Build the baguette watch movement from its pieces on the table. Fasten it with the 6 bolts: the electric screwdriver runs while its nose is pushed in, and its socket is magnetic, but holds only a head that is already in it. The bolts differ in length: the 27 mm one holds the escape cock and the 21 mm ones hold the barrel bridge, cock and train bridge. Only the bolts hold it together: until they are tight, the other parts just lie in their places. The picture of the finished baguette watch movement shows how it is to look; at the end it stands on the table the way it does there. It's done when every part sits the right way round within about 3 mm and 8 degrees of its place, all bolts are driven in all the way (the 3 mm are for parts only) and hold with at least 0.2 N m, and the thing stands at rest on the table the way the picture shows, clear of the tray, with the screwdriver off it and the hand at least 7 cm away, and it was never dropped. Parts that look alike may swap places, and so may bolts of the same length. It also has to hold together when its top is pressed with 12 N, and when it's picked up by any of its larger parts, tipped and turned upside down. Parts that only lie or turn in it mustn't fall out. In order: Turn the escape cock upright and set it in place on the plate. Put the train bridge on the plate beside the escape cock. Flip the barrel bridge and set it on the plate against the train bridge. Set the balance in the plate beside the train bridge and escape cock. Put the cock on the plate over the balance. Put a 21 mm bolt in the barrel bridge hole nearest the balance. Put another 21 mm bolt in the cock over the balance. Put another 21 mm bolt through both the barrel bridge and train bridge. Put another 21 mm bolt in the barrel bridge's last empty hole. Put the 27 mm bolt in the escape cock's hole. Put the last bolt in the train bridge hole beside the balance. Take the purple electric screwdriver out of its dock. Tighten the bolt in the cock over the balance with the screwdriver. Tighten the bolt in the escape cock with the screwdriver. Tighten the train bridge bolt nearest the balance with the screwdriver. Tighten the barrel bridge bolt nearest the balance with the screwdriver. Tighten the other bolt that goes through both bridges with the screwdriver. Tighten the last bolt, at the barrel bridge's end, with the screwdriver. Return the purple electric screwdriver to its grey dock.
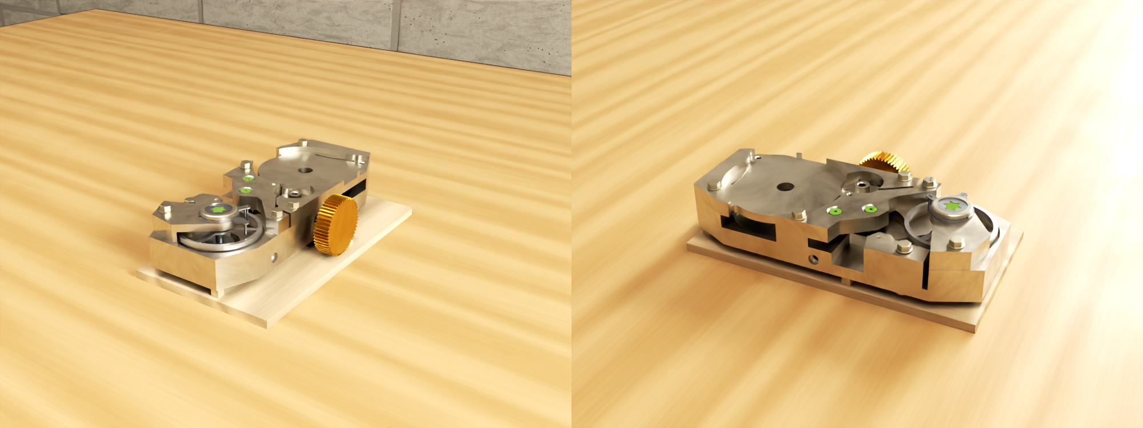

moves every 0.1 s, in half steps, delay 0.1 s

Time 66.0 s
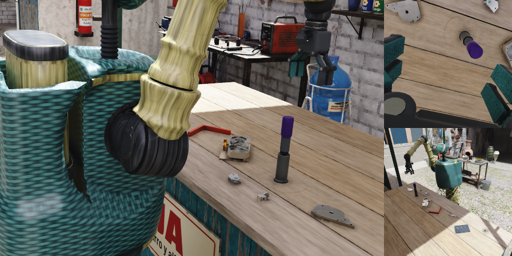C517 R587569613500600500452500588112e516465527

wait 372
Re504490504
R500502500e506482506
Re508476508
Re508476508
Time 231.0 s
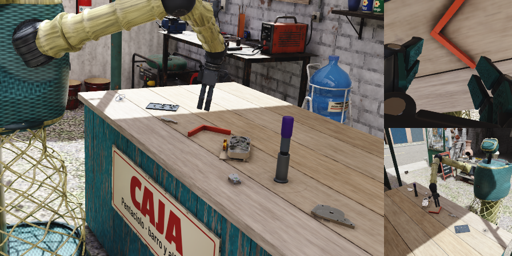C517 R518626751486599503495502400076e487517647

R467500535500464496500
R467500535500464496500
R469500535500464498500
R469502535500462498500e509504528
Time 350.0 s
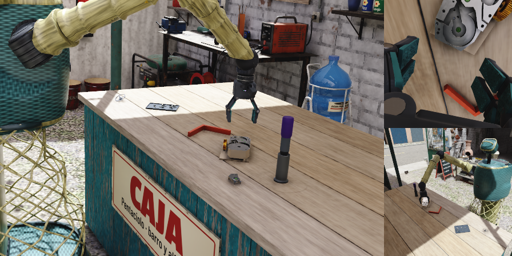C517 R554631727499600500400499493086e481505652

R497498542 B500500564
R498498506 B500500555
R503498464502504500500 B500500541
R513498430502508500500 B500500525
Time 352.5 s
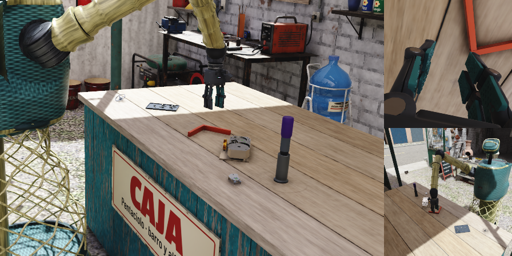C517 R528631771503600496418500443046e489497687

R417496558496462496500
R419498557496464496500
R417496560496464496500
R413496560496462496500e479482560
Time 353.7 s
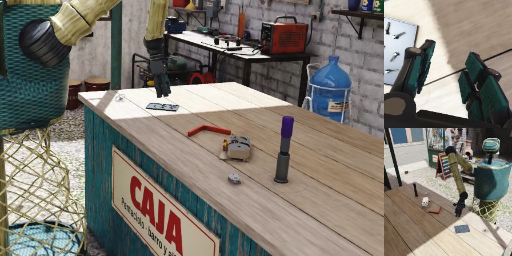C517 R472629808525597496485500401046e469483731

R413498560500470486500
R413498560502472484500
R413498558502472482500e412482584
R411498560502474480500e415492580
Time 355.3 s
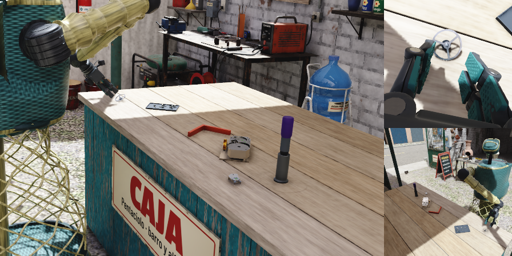C517 R408644853562572533547500412046e454528785

hold
hold
hold
R500500498
hold
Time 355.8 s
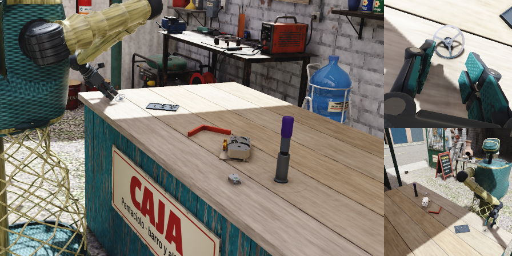C517 R408646853562571534548500412046e457534785

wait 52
R500500500500500502468
R502500502496496508500
R506498504488490518500
R510498504484486526500e555504451
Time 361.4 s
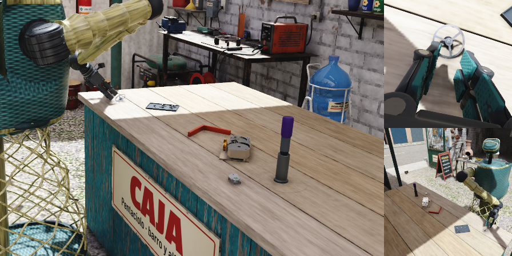C517 R408646853560573533549500413017e458534784

R514498502483486530500
R512498502481484530500e559514445
R512496504479484530500
R514502508481486528500
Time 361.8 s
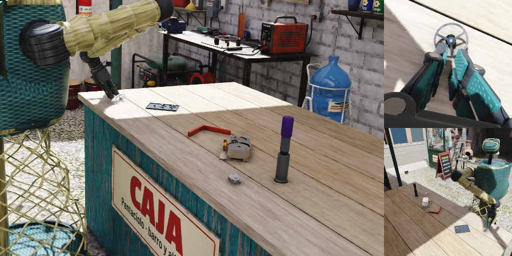C517 R411646853540587528558500418014e470535774

R516510508480486526500e539530465
R514516508486490518500
R514520510494496510500
R506516506498498502500
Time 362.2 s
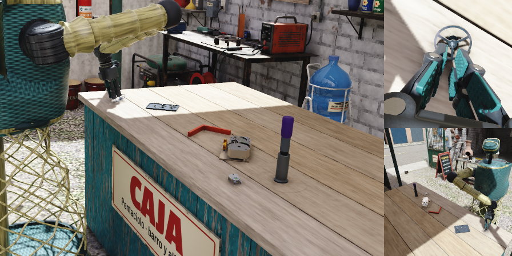C517 R414647855522596519565500424014e477540767

R502504502
hold
hold
hold
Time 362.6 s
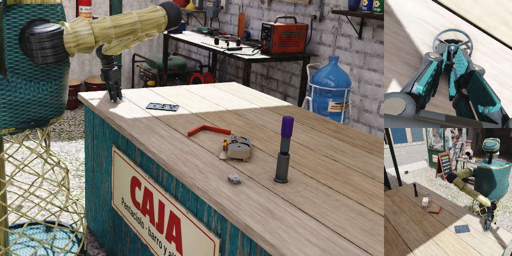C517 R415649856521596518566500425014e478542767

hold
hold
R500500500
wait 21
R500500500500500500486
hold
hold
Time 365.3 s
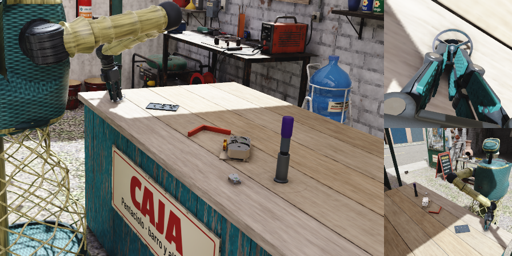C517 R415649856521596518566500425005e478542767

hold
hold
hold
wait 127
R500494500
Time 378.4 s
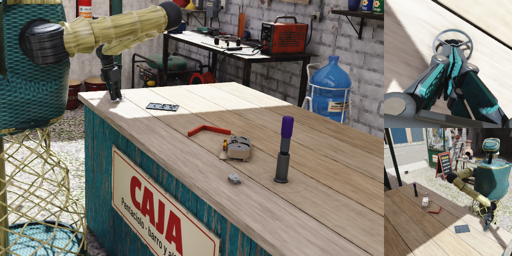C517 R415649856521596518566500425001e478542767

R500480500
R504460498500504500500e504480488
R516440494498512502500
R532430485498520502500e513462468
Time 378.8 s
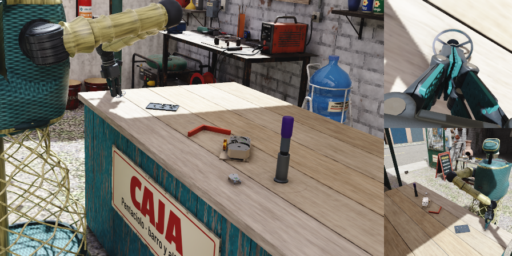C517 R415643855521596518564500423001e478539766

R544436479498528502500
R554454475498536504500
R556470475498538504500e521484462
R558478473496538504500
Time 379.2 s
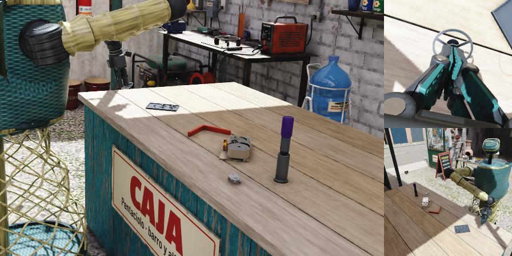C517 R425631851522597512545501411001e482531758

R558486473496538504500e521496464
R558490473498538504500
R556494473498538502500e521500464
R556496475500538502500
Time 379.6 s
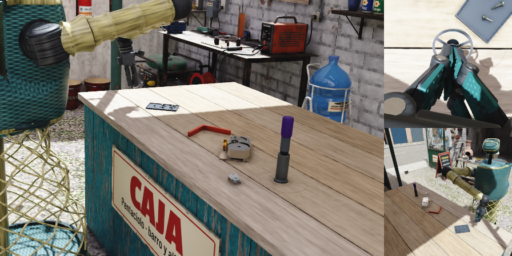C517 R438628845521598505519501402001e487530749

R554498475500538504500
R554498473500538504500e521504462
R554498473500536504500
R556500475500536504500
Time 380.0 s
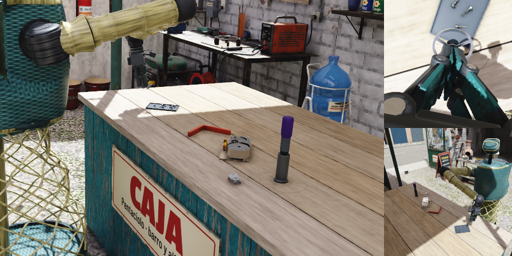C517 R449628839519598499490501400001e491530741

R556500475500538504500e517504462
R556498473500538504500
R556498473500538504500e517506460
R556498475500538502500
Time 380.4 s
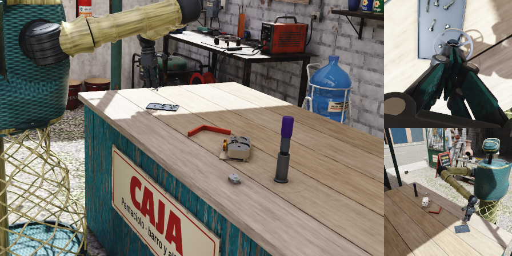C517 R461628834514599495463500407001e495531733

R554500475502538502500
R554498473502536502500e515506456
R551498471502536504500
R553500471502538504500
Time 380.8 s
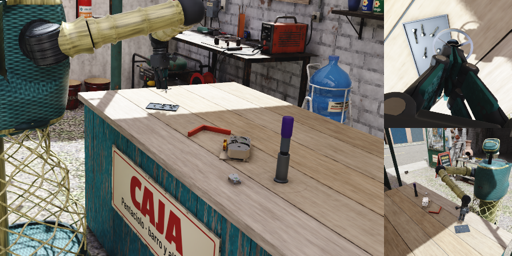C517 R473628828510599493439501421001e498532724

R551498471504538502500
R547498469504538502500e513506456
R547498469504536502500
R549500467502536502500
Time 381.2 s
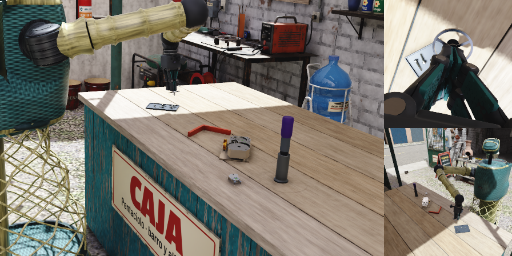C517 R484627822506600493419501441001e501533714

R547500467502538502500e509504456
R545498467504538502500
R543498465504538500500
R543498465504538500500e505500454
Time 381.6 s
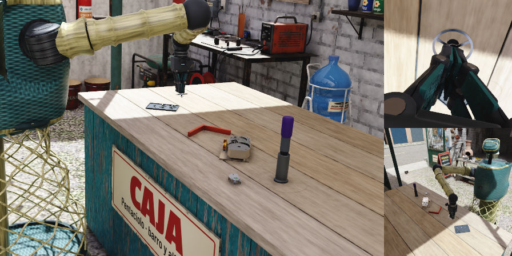C517 R495627815503600495406501466001e503534705

R541498465504536500500
R543498463504536500500
R541498461504538500500e503502452
R539498461504538500500
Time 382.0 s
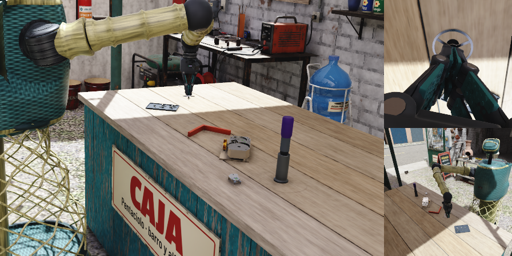C517 R504627807501600497400501493001e504533695

R539498459504538500500
R537498459504538500500e501498452
R535500457504538498500
R535500457504536498500
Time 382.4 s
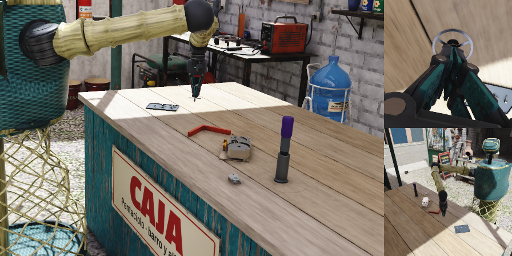C517 R512627798501600500403501522001e504533685

R533498455504536498500e497502452
R533498453502538498500
R531498453502538498500
R529498455504538498500e493498452
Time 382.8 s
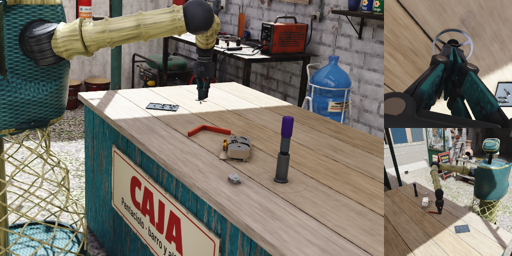C517 R520627788503600502412501548001e504533674

R529498453504538498500
R529500449502538498500
R529498449502536496500e491500452
R527498449502536496500
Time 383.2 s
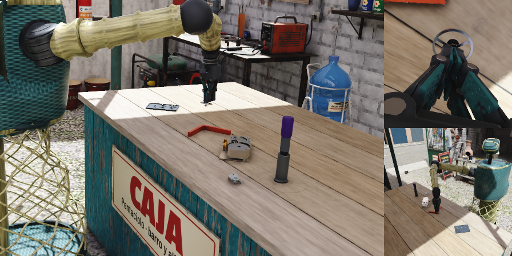C517 R526627778505600504430501571001e502532664

R525498448502538496500
R525498446502538496500
R523498448502536496500e489502454
R523498448500538496500
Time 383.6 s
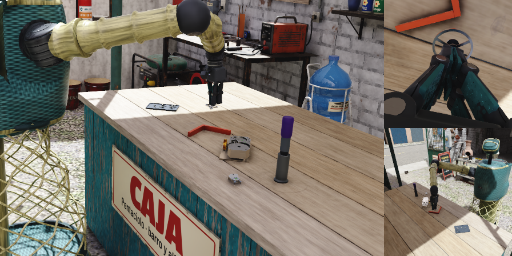C517 R532626766509599504452501588001e500532654

R523500446500538496500
R521498446500538496500
R521498444500538496500e485504454
R521498442500538496500
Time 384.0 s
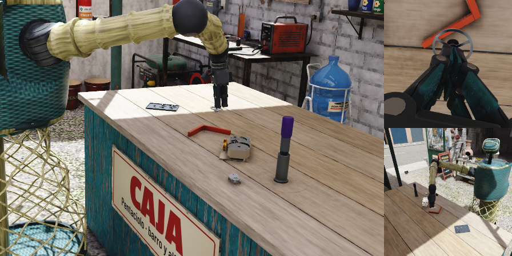C517 R537626754513599501478502598001e497531645

R521498442500538496500
R521496444500536496500
R519498444498536496500e485506464
R521498444498538496500
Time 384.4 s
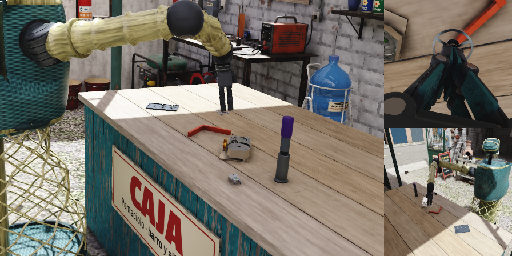C517 R542626742515599498506501600001e494532636

R521500444498538496500
R521498444498538494500
R519500444498538494500e487506470
R519502446498536496500
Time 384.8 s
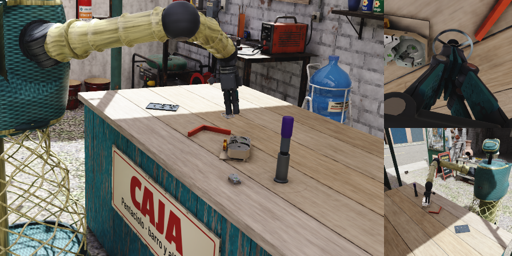C517 R546626729518598492534501594001e490533629

R521506444496536496500
R521508446496538496500
R521512446498538496500e492512480
R519520444498536496500
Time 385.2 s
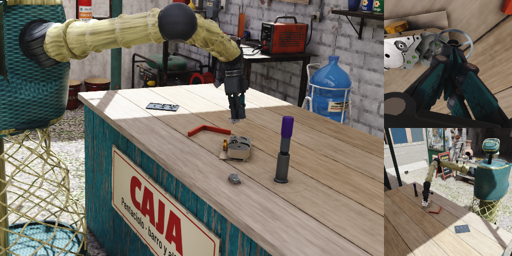C517 R551627717517598486559501581001e488534624

R517534446496534498500
R515542456496530498500
R508542478498518498500e504520500
R502532494
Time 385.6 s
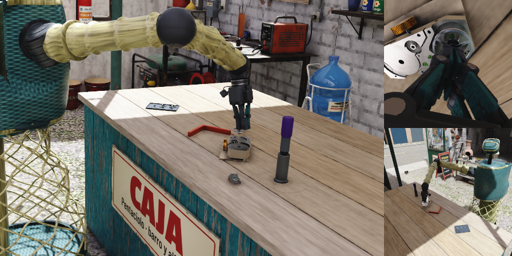C517 R555635707514597480576502565001e487537622

R500516498
hold
hold
R498498502
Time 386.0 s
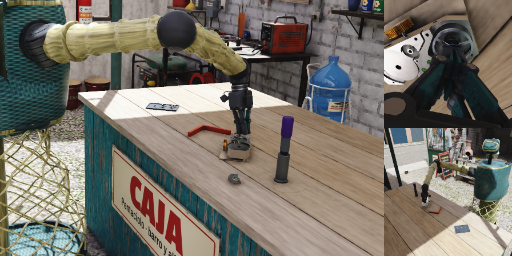C517 R555638706515597480577501564001e488539622

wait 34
R498502500
R498506498502500498500
R498508498
R498510500
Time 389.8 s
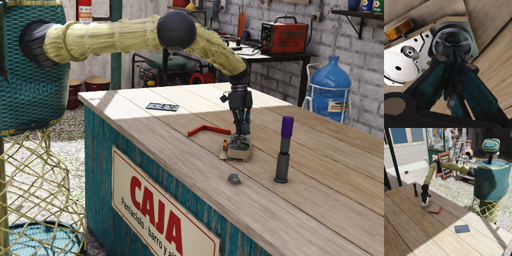C517 R555639706515597481577501564001e488539621

R500508502
R502506502
hold
R498500502
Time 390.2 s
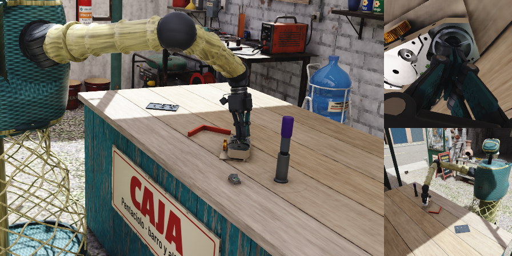C517 R555641706515597481577500564001e488540621

hold
R496498500
hold
R498498498
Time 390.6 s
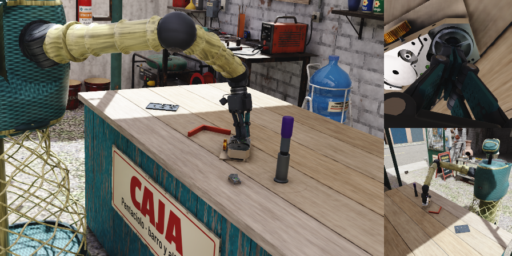C517 R555641706516597481577500564001e488540621

R500500500
R502500500
hold
R500500502
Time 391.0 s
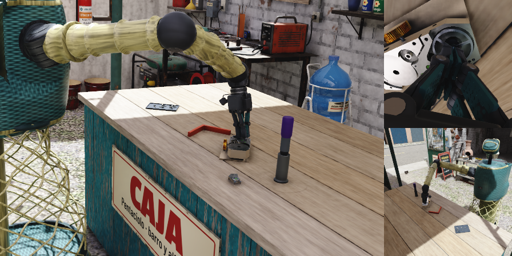C517 R555641706515597481577500564001e488540621

hold
hold
R498498502
hold
hold
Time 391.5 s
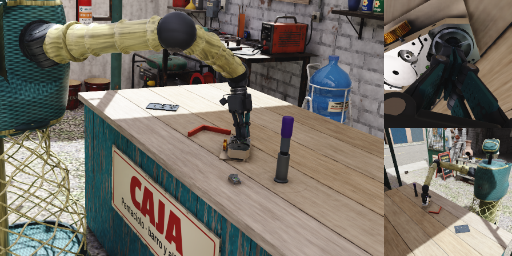C517 R555641706516597481577500564001e488540622

R498500500
R498500502500500496500
R496498502496500492500
R496498502496500492500
R498500502
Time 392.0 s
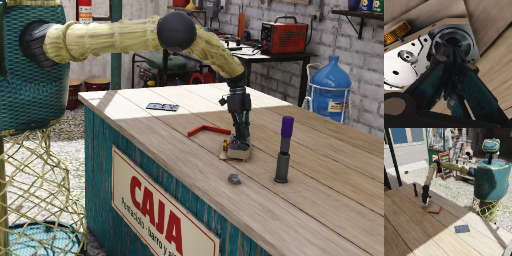C517 R554641706518596480577499564001e488539622

hold
hold
hold
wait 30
R500500502500500500514
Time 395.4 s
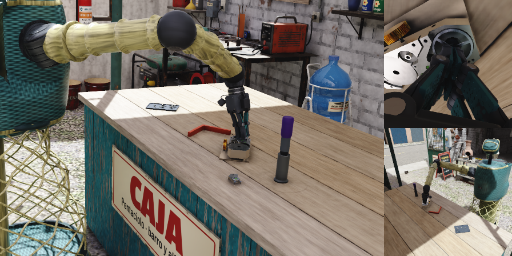C517 R554641706520596479577498564001e488539622

R500500502500500500506
hold
R498498500
hold
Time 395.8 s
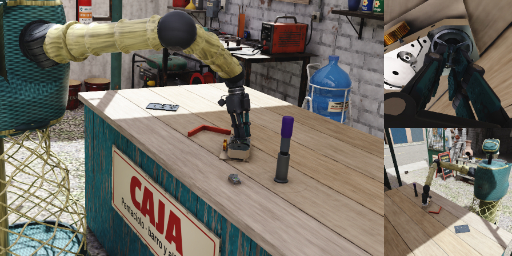C517 R554641706520596479577498564011e488539622

hold
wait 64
R500488500
R500476500
R498458500e494492490
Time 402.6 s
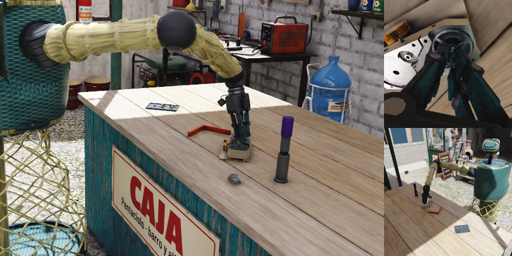C517 R554641706520596479577498564012e488539622

R498444502
R498446502
R498458502
R500476500
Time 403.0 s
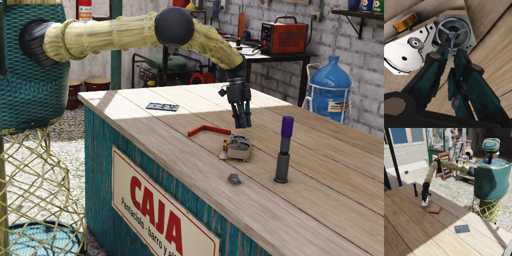C517 R554630706520596479577498564012e486536619

R500490500
hold
hold
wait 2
R500498496 B500500495
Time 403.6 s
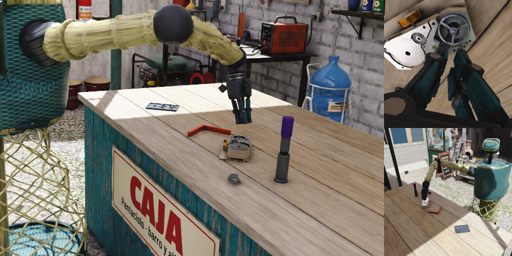C517 R554627706520596479577498564012e485535619

R498498480500504500500e492512482 B500500484
R493498450500508500500 B500500469
R487500422500510500500 B500500456
R480500410500510500500 B500500444
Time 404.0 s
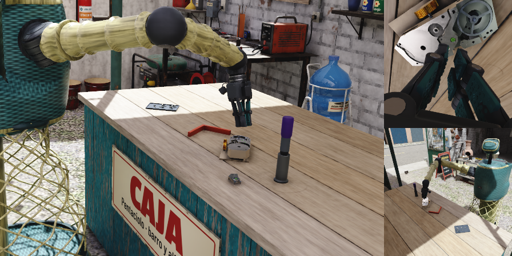C517 R552627691518596477581498558012e478537608

R476498416500510500500 B500500435
R475498430500510500500e451532447 B500500429
R479498448500508500500 B500500426
R483500468498506500500 B500500426
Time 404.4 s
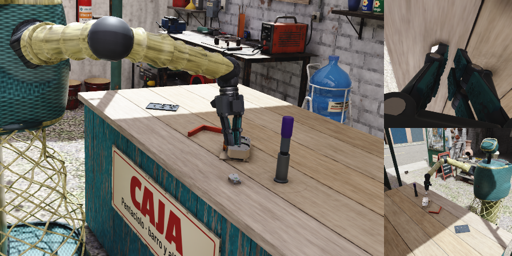C517 R535627635512596474593498535012e441542573

B500500430
R504498510498500500500 B500500437
R519496532498496500500 B500500447
R533496549498492500500 B500500459
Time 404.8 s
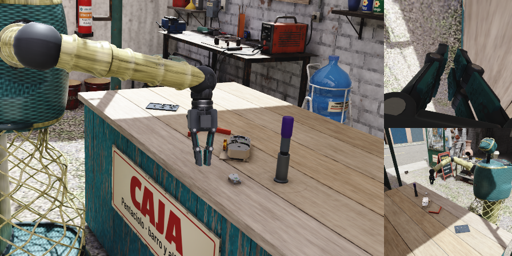C517 R510628593506596472599498513012e404544553

R545496565500490500500e561478529 B500500474
R555498577500488500500 B500500489
R559498581498488500500
R549498567498490500500
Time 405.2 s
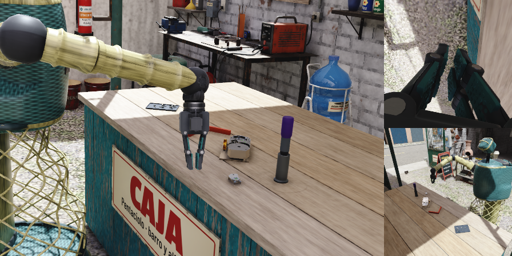C517 R507628590505596472599498512012e402538553

R529498543500494500500
R512500520
hold
R500506492502498500500
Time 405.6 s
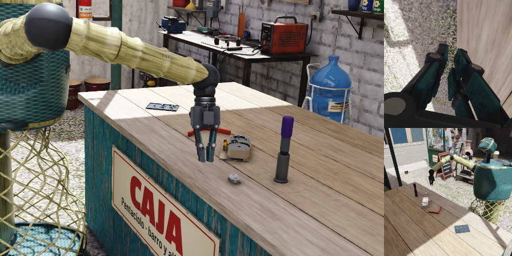C517 R515627601506595471599499517012e413534559

R500502496
hold
hold
R500498504
